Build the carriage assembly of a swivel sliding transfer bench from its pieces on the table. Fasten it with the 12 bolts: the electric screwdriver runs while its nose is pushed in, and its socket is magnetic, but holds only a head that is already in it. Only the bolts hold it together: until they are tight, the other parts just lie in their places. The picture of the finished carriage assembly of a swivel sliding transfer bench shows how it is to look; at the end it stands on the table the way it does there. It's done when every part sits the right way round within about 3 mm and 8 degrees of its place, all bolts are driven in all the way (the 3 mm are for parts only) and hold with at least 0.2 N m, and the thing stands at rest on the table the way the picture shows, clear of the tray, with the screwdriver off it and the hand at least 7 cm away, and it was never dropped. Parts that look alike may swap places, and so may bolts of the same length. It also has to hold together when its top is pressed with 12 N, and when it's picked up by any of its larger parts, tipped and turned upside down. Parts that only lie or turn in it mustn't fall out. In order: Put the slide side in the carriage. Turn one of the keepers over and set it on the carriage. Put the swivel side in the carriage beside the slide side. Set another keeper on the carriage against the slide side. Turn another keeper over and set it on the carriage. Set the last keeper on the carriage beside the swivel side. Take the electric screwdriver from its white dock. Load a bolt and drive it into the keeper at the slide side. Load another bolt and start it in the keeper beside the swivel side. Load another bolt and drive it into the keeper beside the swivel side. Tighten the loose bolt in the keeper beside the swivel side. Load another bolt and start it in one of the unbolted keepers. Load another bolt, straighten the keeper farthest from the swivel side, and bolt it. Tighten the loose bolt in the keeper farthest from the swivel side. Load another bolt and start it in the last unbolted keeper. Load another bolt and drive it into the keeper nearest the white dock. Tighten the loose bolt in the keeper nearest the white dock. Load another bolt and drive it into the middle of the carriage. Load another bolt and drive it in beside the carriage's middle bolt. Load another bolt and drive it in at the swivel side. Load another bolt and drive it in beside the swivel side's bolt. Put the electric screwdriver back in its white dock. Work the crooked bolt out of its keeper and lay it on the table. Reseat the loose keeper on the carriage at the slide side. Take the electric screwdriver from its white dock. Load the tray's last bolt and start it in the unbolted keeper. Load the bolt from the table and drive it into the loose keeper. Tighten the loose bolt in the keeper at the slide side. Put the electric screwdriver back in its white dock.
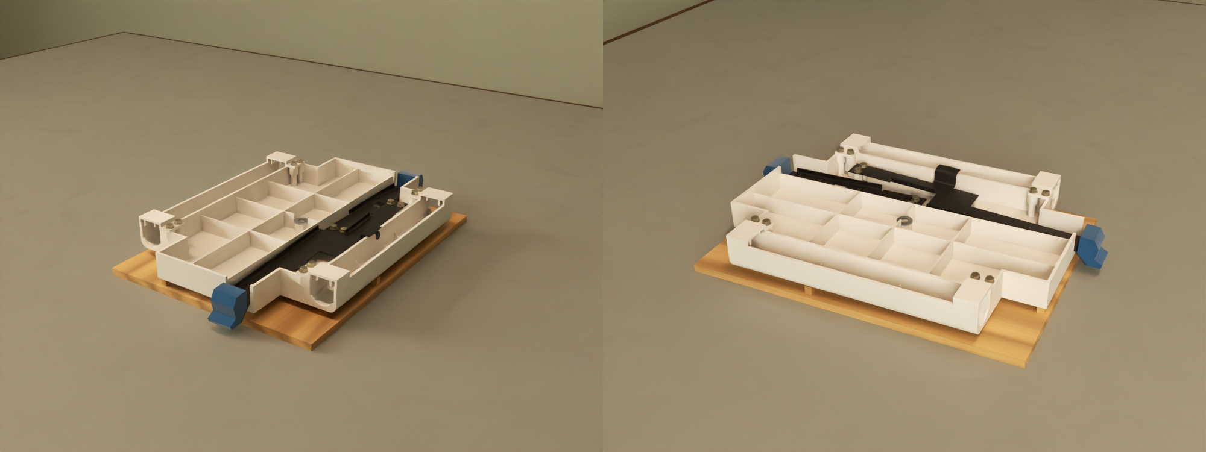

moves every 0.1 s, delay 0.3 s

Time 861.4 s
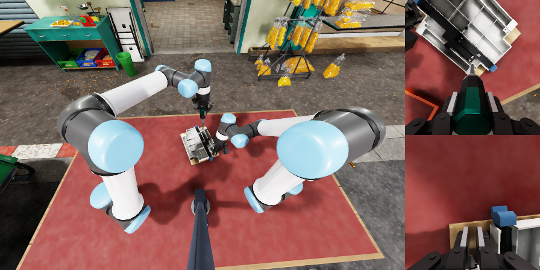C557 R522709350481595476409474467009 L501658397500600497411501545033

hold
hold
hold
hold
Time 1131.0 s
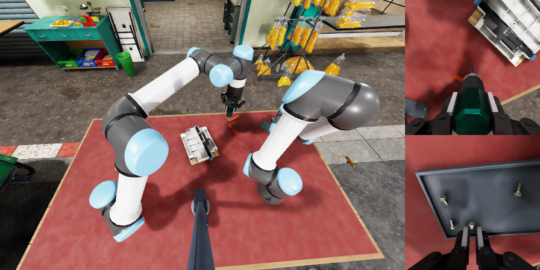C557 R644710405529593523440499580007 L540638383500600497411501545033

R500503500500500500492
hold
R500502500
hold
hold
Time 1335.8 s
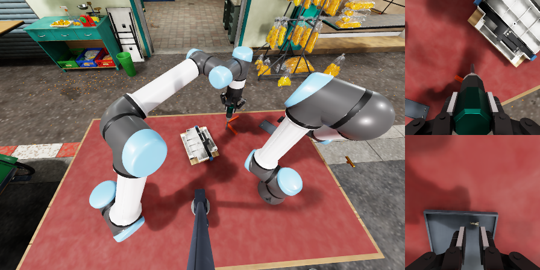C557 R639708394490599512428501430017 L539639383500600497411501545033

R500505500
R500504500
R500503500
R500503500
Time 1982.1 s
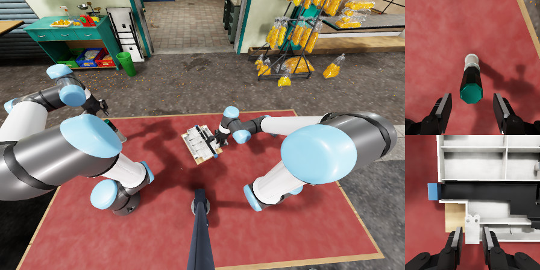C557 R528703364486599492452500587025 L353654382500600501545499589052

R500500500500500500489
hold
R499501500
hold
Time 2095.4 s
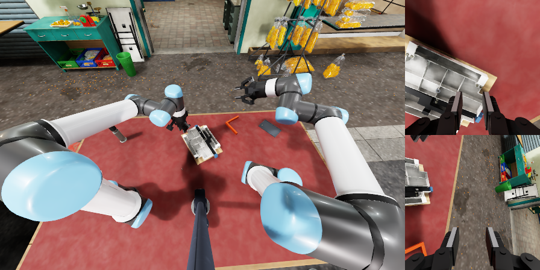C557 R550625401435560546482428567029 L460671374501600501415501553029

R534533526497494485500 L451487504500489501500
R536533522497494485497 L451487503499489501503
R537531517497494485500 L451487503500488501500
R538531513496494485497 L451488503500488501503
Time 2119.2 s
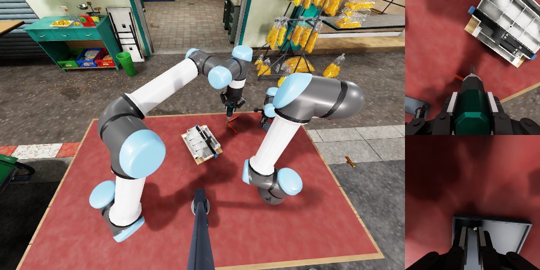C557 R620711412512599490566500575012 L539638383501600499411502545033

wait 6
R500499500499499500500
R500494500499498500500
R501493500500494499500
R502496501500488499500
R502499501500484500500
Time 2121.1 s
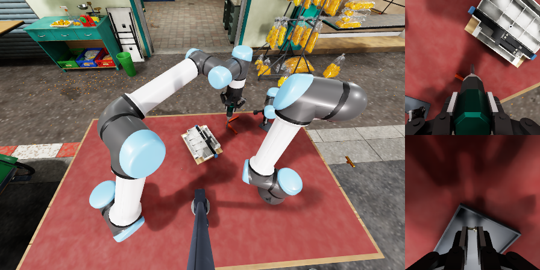C557 R621709413516599496525500597011 L539638383501600499411502545033

R502500501500482500500
R502501501500486500500
R501503500500490500500
R501505500500494500500
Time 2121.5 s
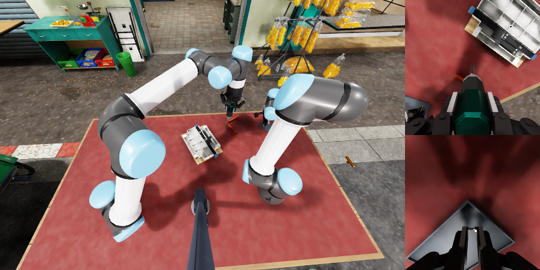C557 R622708413516599500498500600011 L539638383502600499411502545033

R501506500500498500505
R501504500
R500502500
hold
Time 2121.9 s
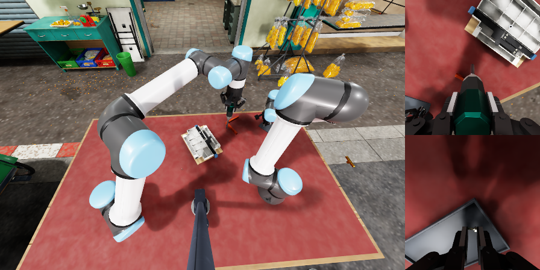C557 R623710413516599502485500599011 L539638383501600499411502545033

hold
R500496500500501500500
R500491499500502500500
R500492499500507500500
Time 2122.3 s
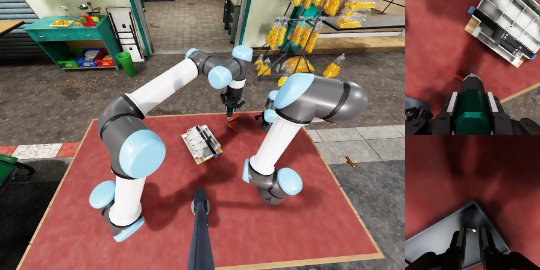C557 R623711413516599502485500599016 L539638383501600499411502545033

R500496499500513500503
R499499499500517500503
R499499499500518500494
R499500499500518500500
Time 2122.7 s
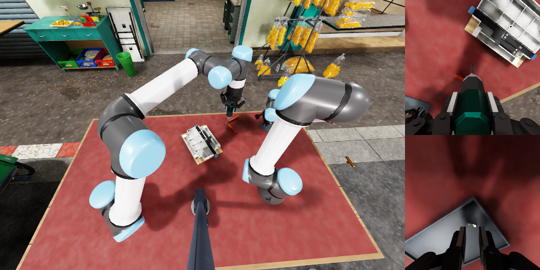C557 R623708413516599501493500600017 L539638383501600499411502545033

R500500499501517500500
R500500499500517500500
R500500499500518500500
R499500499500518500500
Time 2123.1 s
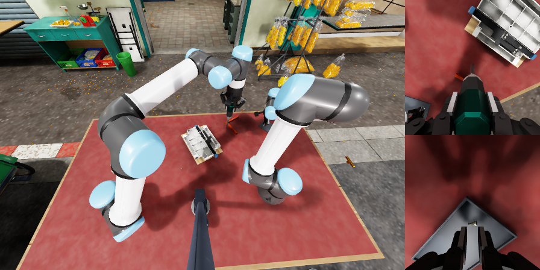C557 R622708412516599497520500598014 L539638383501600499411502545033

R499500499500518500500
R500500499500517500503
R500500499500517500497
R500500499500518500500
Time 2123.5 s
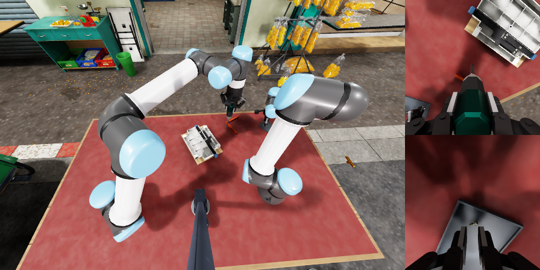C557 R622708412514599493545500589014 L539638383501600499411502545033

R500500499500518500500
R500500499500517500500
R500500499501517500500
R500500499501518500500
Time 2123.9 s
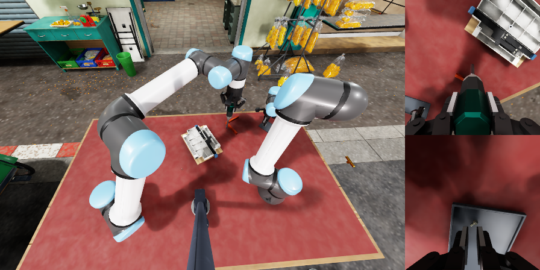C557 R622708411512599489568500574011 L539638383501600499411502545033

R499500499500518500500
R499500499500517500503
R500500499500517500500
R500500499500517500494
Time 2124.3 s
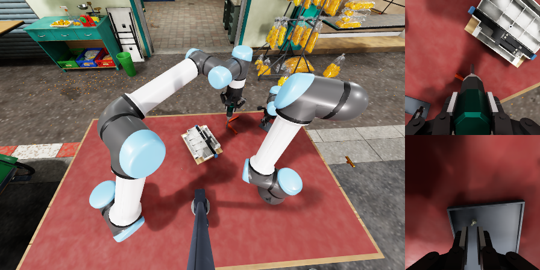C557 R622708411509599487585499553011 L539638383501600499411502545033

R500500499500517500500
R500500499500514500500
R499500500500511500500
R499500500500507500500
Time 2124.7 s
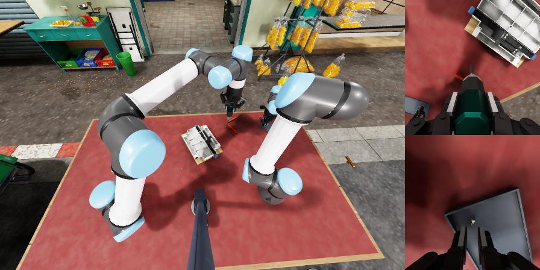C557 R622708410505599485597499526008 L539638383501600499411502545033

hold
hold
hold
hold
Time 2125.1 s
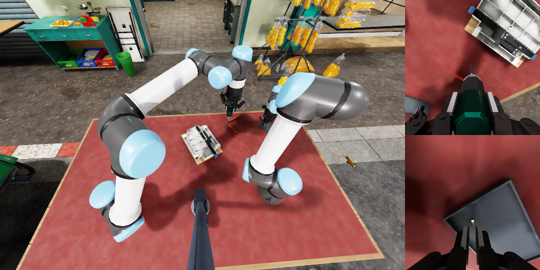C557 R622708410503599484599499515008 L539638383501600499411502545033

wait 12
R501501500501498501500
R501503500501496501500
R501504500500497501500
R500506500
R500505500
R500504500
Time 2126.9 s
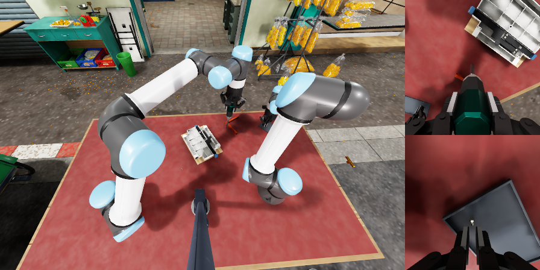C557 R622709410502599485598500518008 L539638383501600499411502545033

hold
R500503500
hold
hold
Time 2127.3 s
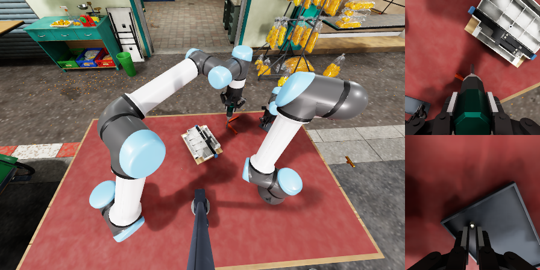C557 R622711410502599485598501518008 L539638383502600499411502545033

hold
hold
R500502500
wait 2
R500503500500500500495
hold
R500503500500500500494
R500500500
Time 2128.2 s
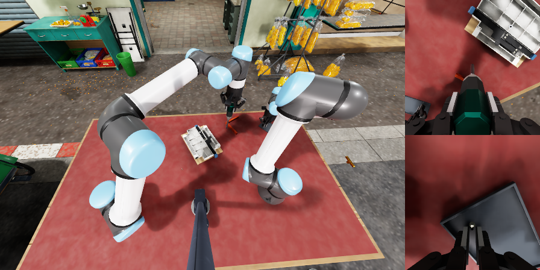C557 R622711410502599485598500518001 L539638383502600499411502545033

R500501500
R500504500
hold
hold
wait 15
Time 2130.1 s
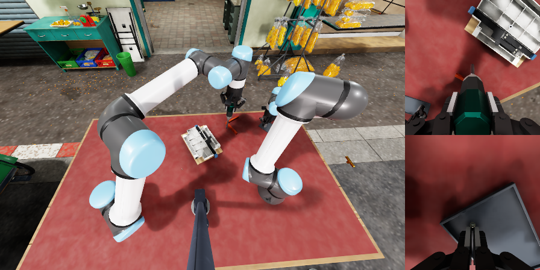C557 R622711410502599486598500518002 L539638383502600499411502545033

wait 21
R500501499
R500495499
R499485499499499501500
R497472500499498501500
R493470500498494503500
R486478498496489506500
R482487497495486508500
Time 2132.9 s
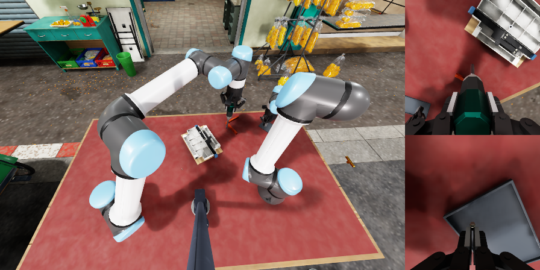C557 R621704410502599485598501520002 L539638383501600499411502545033

R482494497495485509500
R483497496494485509500
R483499496494485509500
R483498497495485509500
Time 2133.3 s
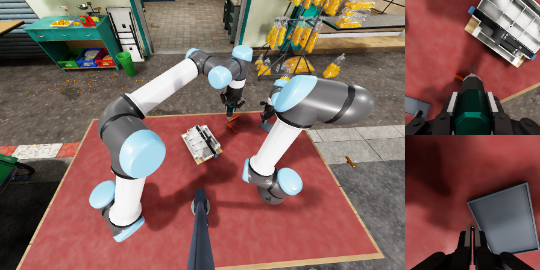C557 R615697409495598479592512538002 L539638383501600499411502545033

R483498496495484509500
R483498496495484510500
R483499495495485510500
R483499496496486510500
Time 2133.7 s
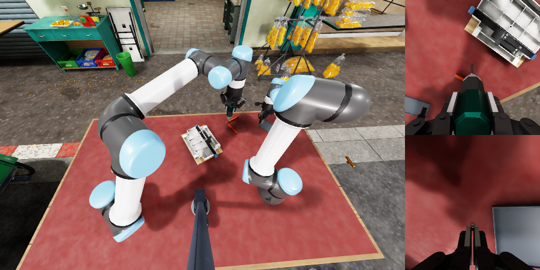C557 R607697407489595470577527557002 L539638383501600499411502545033

R482499496496485510500
R482499496496485511500
R482498496496486511500
R482498496496486511500
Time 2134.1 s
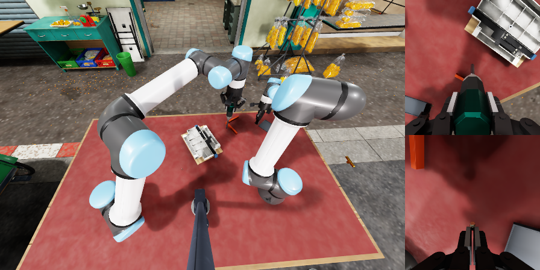C557 R599696405483591461557541571002 L539638383501600499411502545033

R483498497497486512500
R484499496497487512500
R483498496497487512500
R482498496497487512500
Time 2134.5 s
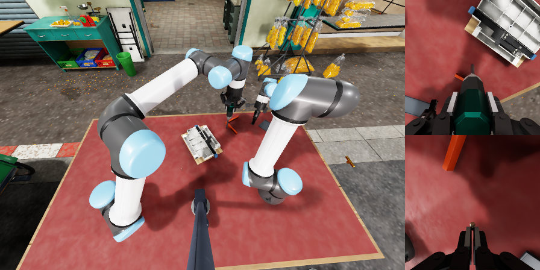C557 R592695404478585452533552579002 L539638383501600499411502545033

R483498496497488513500
R483498496498488514500
R483498497498488514500
R483498498498488514500
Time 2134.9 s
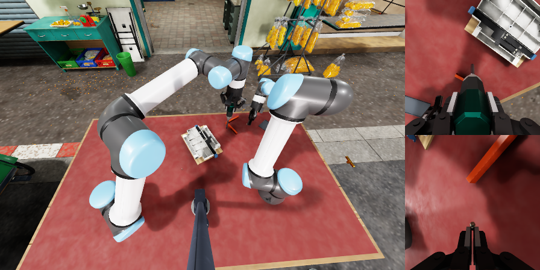C557 R584694402473579444506559580002 L539638383501600499411502545033

R483498497498489514500
R482499496498489514500
R482498496499489515500
R482498496499490515500
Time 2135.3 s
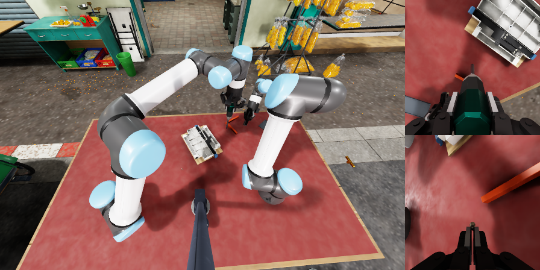C557 R576694401468571437479559578002 L539638383501600499411502545033

R482497496499490515500
R482497496499490515500
R483497497499491516500
R483498497500492516500
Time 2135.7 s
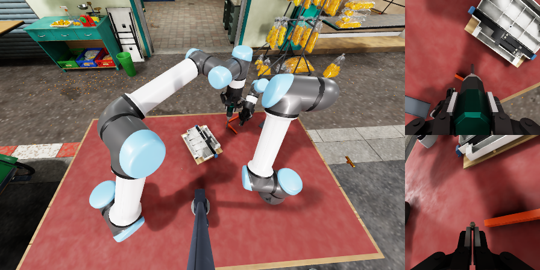C557 R568692399464563431454552572002 L539638383501600499411502545033

R483498497500492516500
R483498497500492517500
R483498497500492517500
R483499497499492516500
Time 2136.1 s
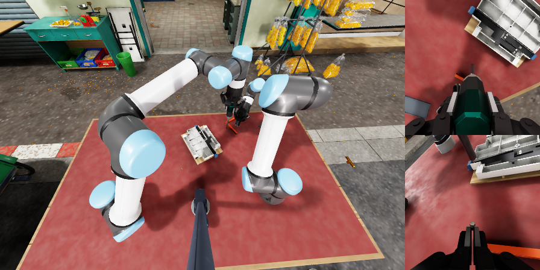C557 R559691398460553425431536563002 L539638383501600499411502545033

R483498497499492516500
R483498495500493517500
R481498493500493517500
R481499488500493514500
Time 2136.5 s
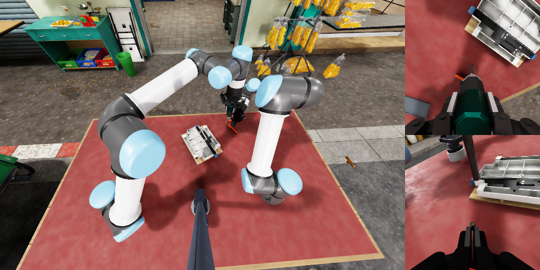C557 R553691396458544421418520554002 L539638383501600499411502545033

R482499480500495510500
R484499477500498506500
R488500481
R493500488
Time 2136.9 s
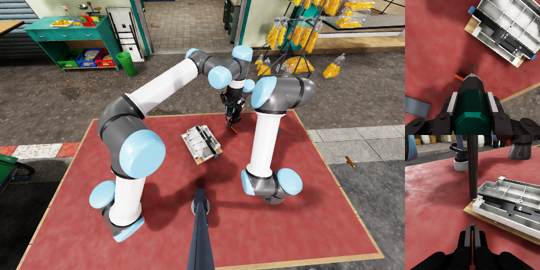C557 R545690391457535417411501546002 L539638383501600499411502545033

R497499495
hold
R500500500
hold
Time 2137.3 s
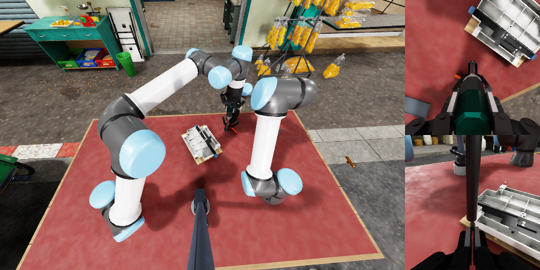C557 R541690385457534417411500546002 L539638383501600499411502545033

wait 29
L498504498
L496509496
L497508496
L499503498500499500500
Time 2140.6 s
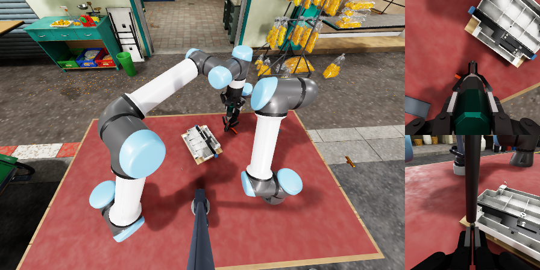C557 R541690385457534417411500546002 L539639382501600499411502545033

L500501499500493500500
R500499500 L500502500500486500500
L500502500500483500500
L501502500500482500500
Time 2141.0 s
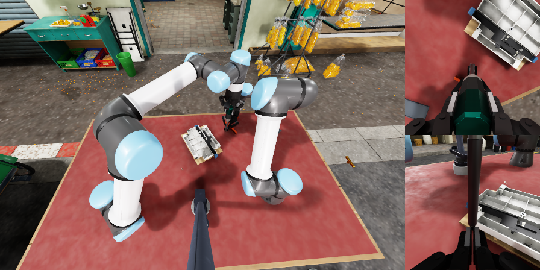C557 R541690385457534417411500546002 L538641381501600499409502541033

L501503500500482500500
L501502500501482500500
L500501500501482500500
L500501500500483500500
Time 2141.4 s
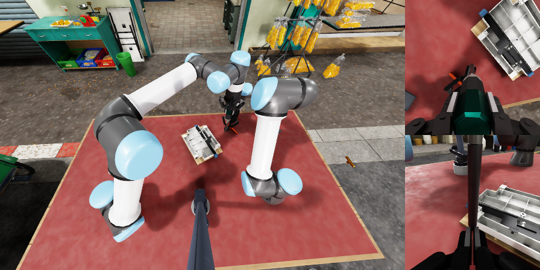C557 R541690385457535417411500546002 L539642381502600499401502512033

L500501500500495500500
L500502500501509500500
L500502500501517500500
L499502501500519500500
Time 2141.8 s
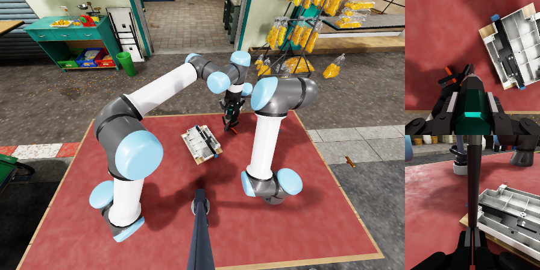C557 R541690385457535417411500546001 L539642381502600499400502497033

L499502501500519500500
L499502500500519500500
L500501500501519500500
L500502500501519500500
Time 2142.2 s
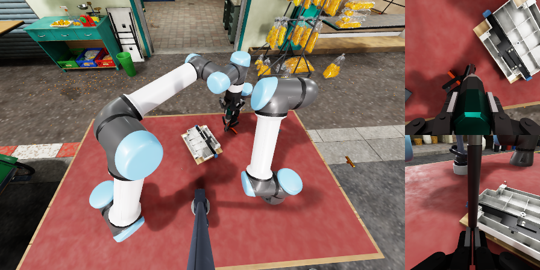C557 R541690385457535417411500546002 L538642382502600499402502521033

L500502501500519500500
L499501501500519500500
L499501501500519500500
L499501500501519500500
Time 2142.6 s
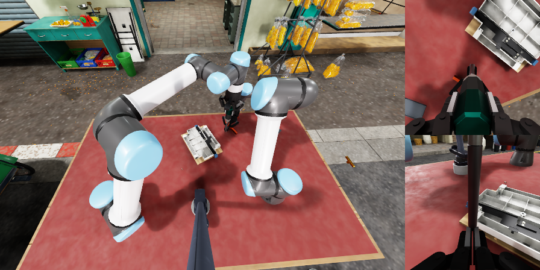C557 R541690385457535417411500546001 L538642382501600499412502547033

L500502500501519500500
L500501501500519500500
L500501501500519500500
L500501501500518500500
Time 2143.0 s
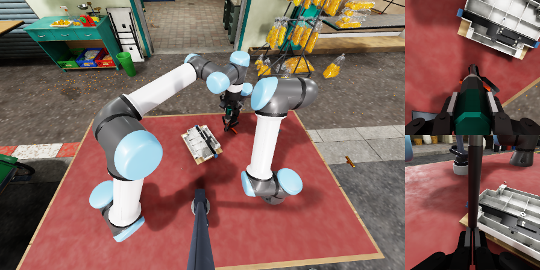C557 R541690385457535417411500546001 L538642382502600500431501572033

L500501500501512500500
hold
hold
hold
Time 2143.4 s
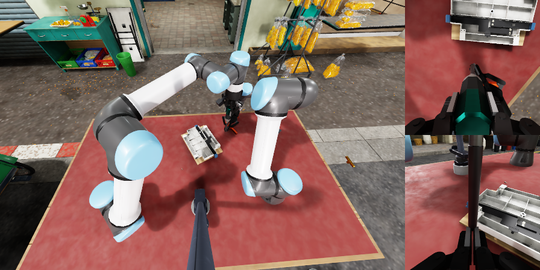C557 R541690385457535417411500546002 L538642382501600500447501585033

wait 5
L500500501
R500500500499499500514 L500499500
R500500500500499500506
hold
hold
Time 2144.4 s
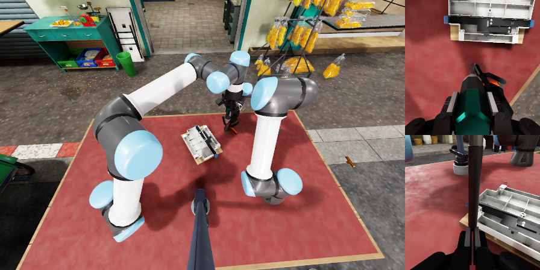C557 R541690385457534416411500546013 L538642382501600500448501585033

L500497500
L500492498
R501500501 L497488494
R503501505 L493487488
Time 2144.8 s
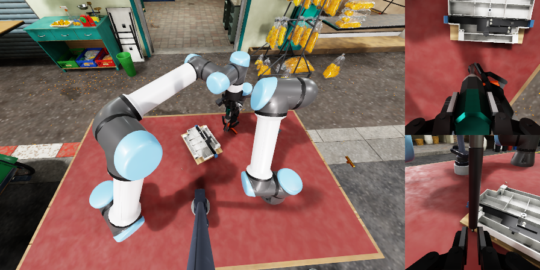C557 R541690385457535416411500545012 L538642382501600500448501585033

R503501508 L492490487
R502500505 L496494492
hold
hold
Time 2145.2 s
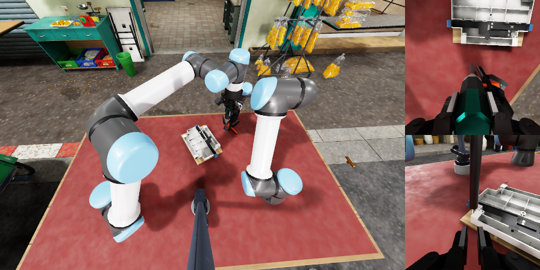C557 R542690387457535416411500545012 L536638378502600500448501585033

hold
hold
hold
hold
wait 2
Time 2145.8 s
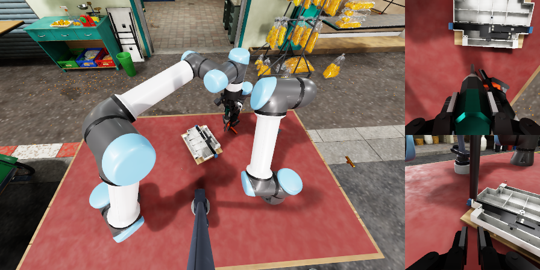C557 R542690387457535416411500545012 L535637377501600500448501585033

hold
hold
hold
hold
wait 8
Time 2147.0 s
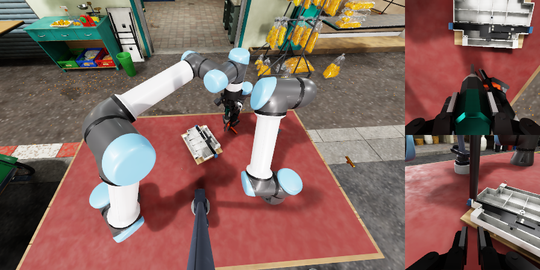C557 R542690387457535416411500545012 L535637377501600500448501585033

hold
hold
hold
hold
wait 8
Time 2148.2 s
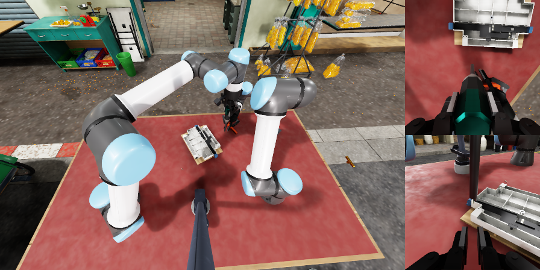C557 R542690387457535416411500545012 L535637377501600500448501585033

hold
hold
hold
hold
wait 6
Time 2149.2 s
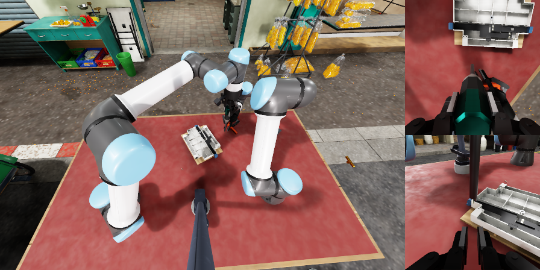C557 R542690387457535416411500545012 L535637377501600500448501585033

hold
hold
hold
hold
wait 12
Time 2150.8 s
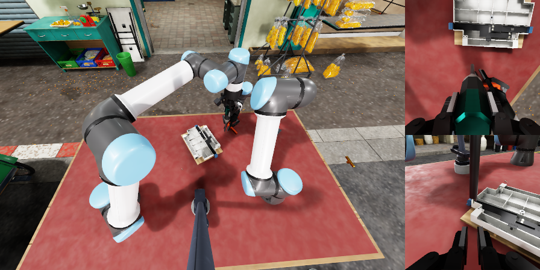C557 R542690387457535416411500545012 L535637377501600500448501585033

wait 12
R502500504 L498501498500497500500
R505500509 L495503494499493500500
R508500502504500500500 L492506489499489501500
R509501488511500499500 L489509486500485501500
